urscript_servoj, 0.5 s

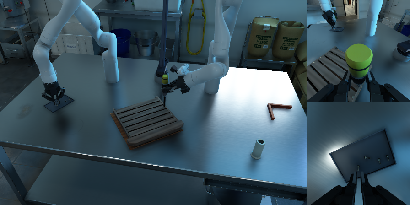R joints -11 39 32 114 -34 37 -77, 406 -548 46, 0 0 -100, -62 79 0, 8. L joints 3 33 1 123 -59 65 -25, 331 80 169, -28 -76 -58, -94 35 0, 31. Camera 1415 218 914, -78 -15 -61, -19 98 0
servoj([-0.1834, 0.6842, 0.5556, 1.9868, -0.6016, 0.6402, -1.3418]) # right
rq_move(231) # right
servoj([0.0508, 0.5810, 0.0169, 2.1468, -1.0332, 1.1292, -0.4291]) # left
rq_move(161) # left

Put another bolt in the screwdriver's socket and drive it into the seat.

servoj([-0.2066, 0.7135, 0.5254, 1.9918, -0.6232, 0.5997, -1.3056]) # right
rq_move(228) # right
servoj([0.0506, 0.5939, 0.0170, 2.1493, -1.0359, 1.1185, -0.4188]) # left
rq_move(254) # left
